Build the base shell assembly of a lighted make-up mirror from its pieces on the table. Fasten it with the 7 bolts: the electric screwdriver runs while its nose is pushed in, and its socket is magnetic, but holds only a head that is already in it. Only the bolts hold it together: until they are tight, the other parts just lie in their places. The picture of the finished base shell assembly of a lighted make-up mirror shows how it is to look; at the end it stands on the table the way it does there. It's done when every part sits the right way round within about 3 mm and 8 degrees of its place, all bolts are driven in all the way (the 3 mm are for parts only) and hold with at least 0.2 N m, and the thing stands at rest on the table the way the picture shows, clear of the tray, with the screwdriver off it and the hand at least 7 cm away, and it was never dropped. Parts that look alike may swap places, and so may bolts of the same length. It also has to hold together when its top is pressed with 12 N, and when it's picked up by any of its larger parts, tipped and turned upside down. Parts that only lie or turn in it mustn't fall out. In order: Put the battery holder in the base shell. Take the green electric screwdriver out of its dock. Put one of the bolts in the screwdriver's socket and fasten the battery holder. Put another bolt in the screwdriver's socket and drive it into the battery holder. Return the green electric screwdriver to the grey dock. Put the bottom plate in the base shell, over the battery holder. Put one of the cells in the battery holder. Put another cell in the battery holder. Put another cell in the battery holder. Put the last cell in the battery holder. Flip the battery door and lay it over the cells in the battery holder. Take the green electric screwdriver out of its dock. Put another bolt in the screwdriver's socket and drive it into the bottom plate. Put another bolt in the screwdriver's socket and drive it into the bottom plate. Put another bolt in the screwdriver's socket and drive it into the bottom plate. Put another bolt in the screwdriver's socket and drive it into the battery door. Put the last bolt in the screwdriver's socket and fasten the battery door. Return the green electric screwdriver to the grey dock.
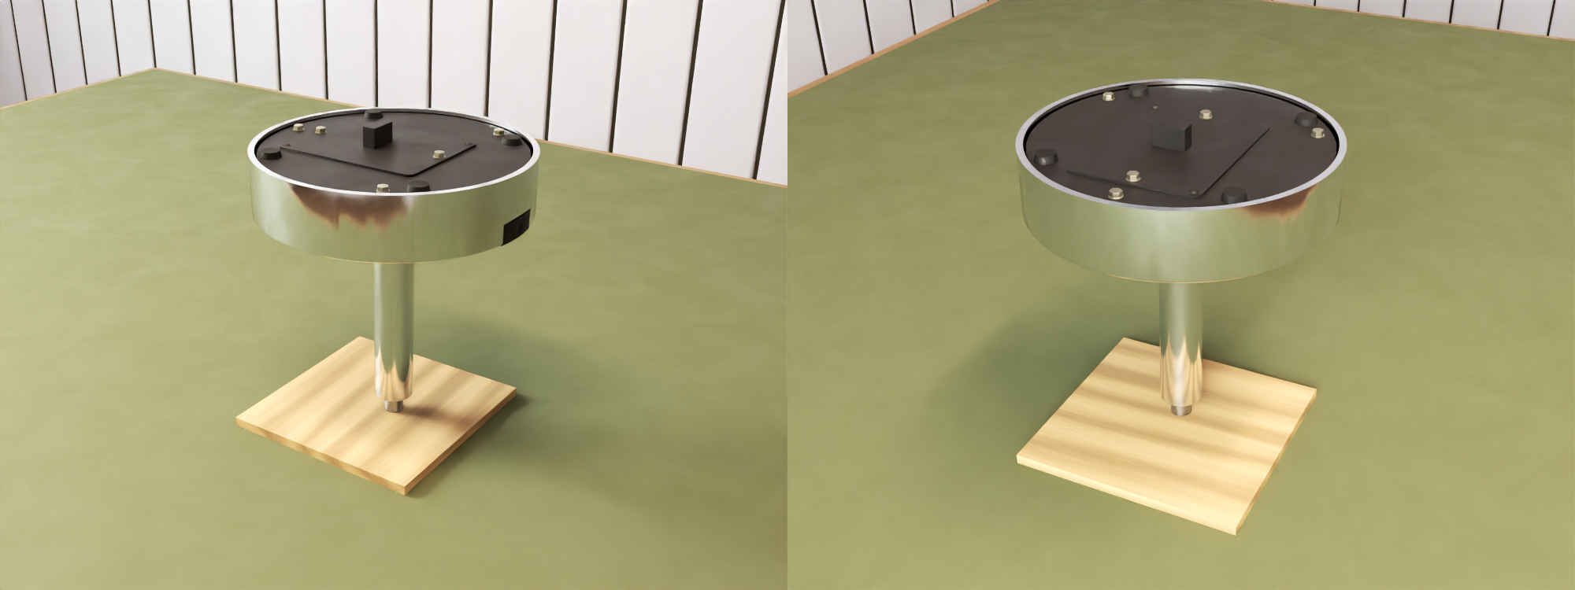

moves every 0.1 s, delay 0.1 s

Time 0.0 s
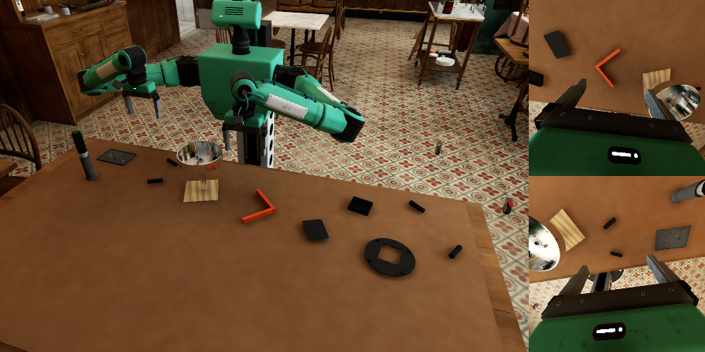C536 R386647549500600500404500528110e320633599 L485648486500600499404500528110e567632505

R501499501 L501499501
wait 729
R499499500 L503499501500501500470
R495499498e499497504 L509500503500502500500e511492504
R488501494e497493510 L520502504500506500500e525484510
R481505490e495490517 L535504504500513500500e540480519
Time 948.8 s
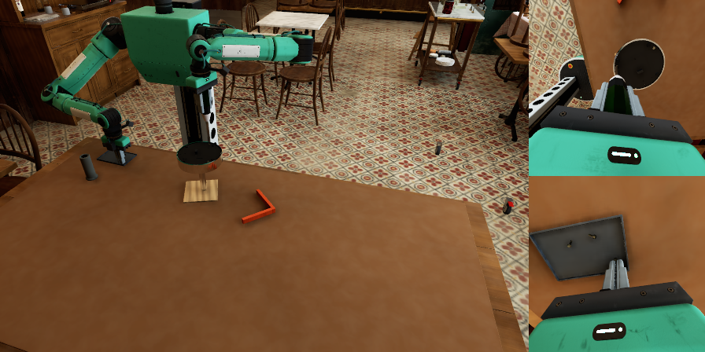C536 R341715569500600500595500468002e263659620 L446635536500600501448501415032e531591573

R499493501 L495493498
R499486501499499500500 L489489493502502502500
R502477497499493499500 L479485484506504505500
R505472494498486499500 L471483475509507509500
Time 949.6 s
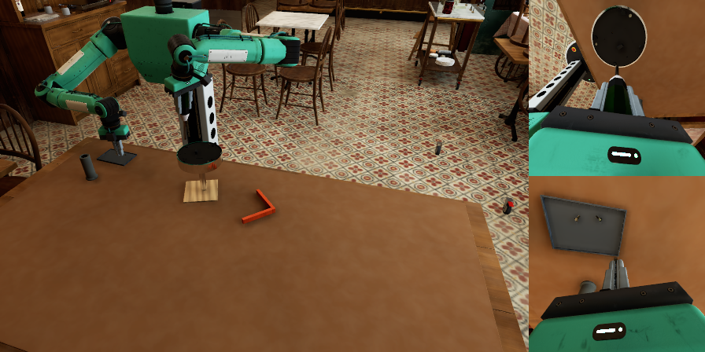C536 R344701565504600494599497513002e261650613 L426628518482595524434507425032e513589555

R508486492493466499500 L453501473511509515500
R508486491493467499500 L452505479511508515500
R508486490493467500500 L453510489509507514500
R509486490493467501500 L458512498508506512500
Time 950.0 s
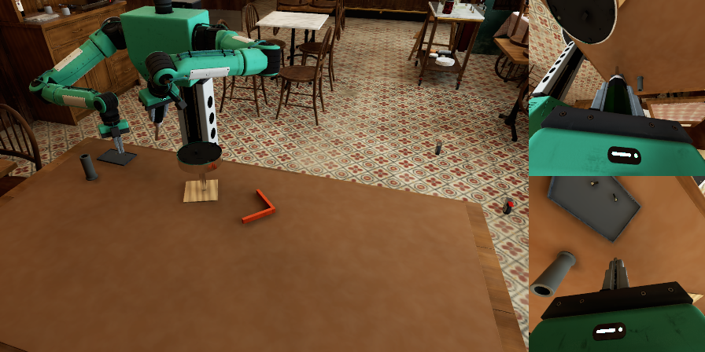C536 R348695560509599488581500559002e261644609 L406630508467584542424503435032e497593544

R509486490492467501500 L470510505505504508500e480511489
R509486489491467501500 L483505508502502504500
R510486490491467502500 L493501507500500502500
R510488490491468503500
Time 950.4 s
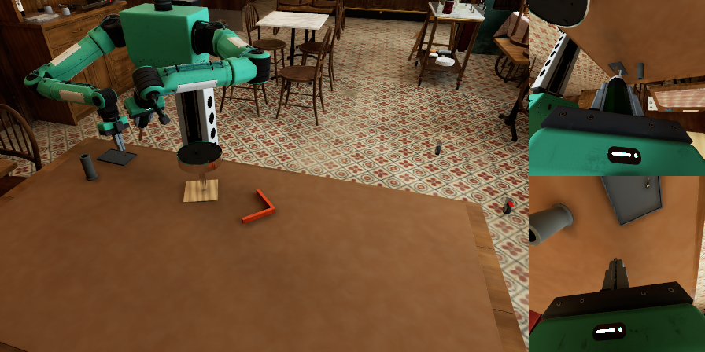C536 R352689555514597482543511589002e261637606 L397634510462579548422500438032e492597541

R510487489490468503500
R509487489490468503500 L500498500
R509487490489468504500
R510487490489468505500
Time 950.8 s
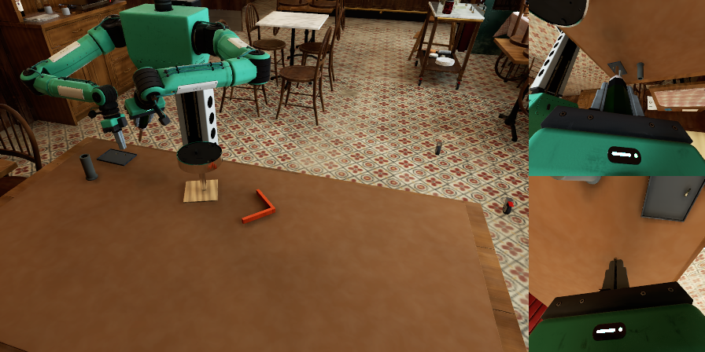C536 R356684550520595475497526597002e261631602 L397634510462579548422500438032e492597541

R510487490488468505500
R510487489488469506500
R509487489488469507500
R509488488488469507500
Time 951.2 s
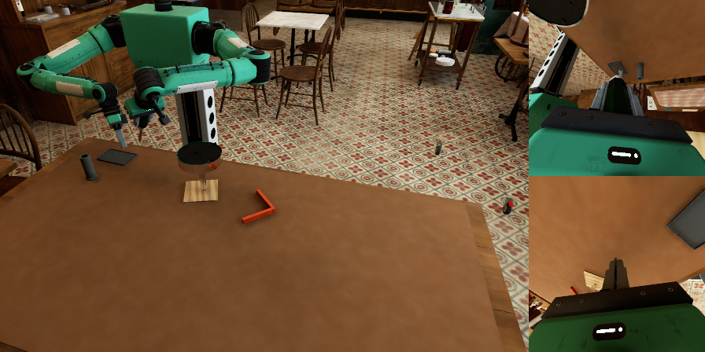C536 R361679545524592469452539578002e262625598 L397634510462579548422500438032e492597541

R510489488487469507500
R510489488486470508500
R510488489486470508500
R510488489486470509500
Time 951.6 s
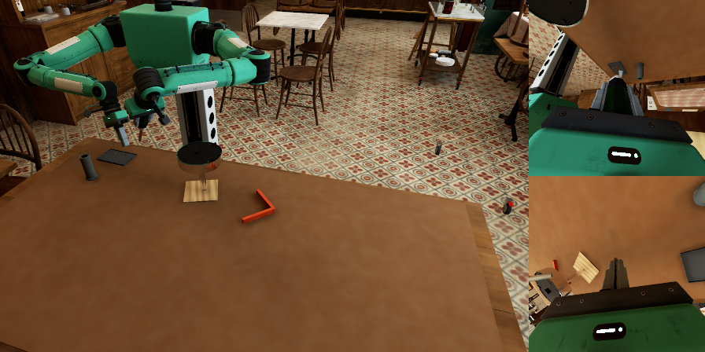C536 R365675539529589464419543540002e263619595 L397634510462579548422500438032e492597541

R510488488485471509500
R510489488485471510500
R510489488484471511500
R510489488484472511500
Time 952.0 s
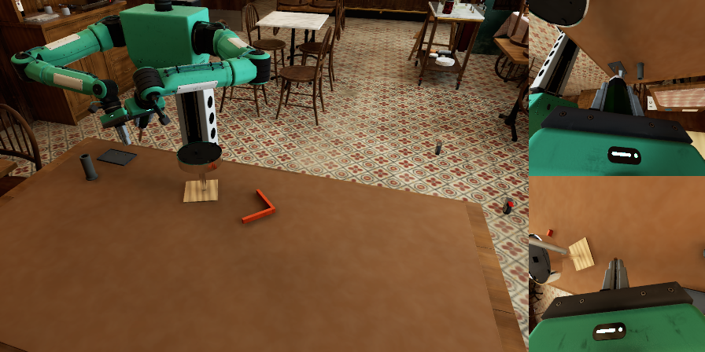C536 R370670534533585458406533493002e266612591 L397634510462579548422500438032e492597541

R511490488484472511500
R511490488484473511500
R511490489484475511500
R510491489486478510500
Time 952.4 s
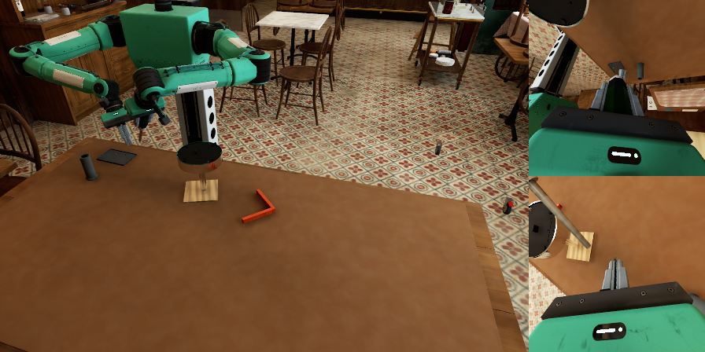C536 R375666528537580453414511451002e269605588 L397634510462579548422500438032e492597541

R509492490490485507500
R507495492495492504500
R504496496
hold
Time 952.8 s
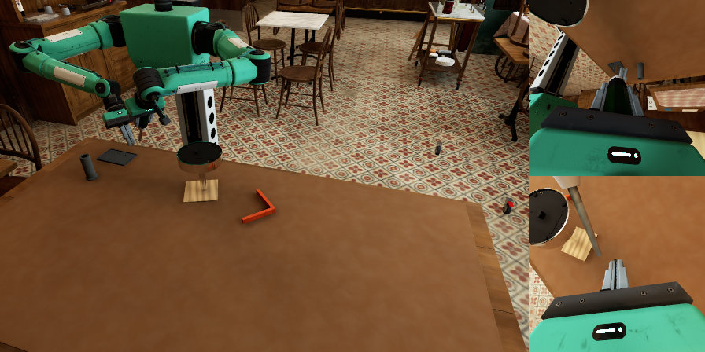C536 R378664524539578451422500438002e272602585 L397634510462579548422500438032e492597541

hold
hold
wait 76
R501499502 L500498502501498499500
R504499504499500500500 L500498502503494496500
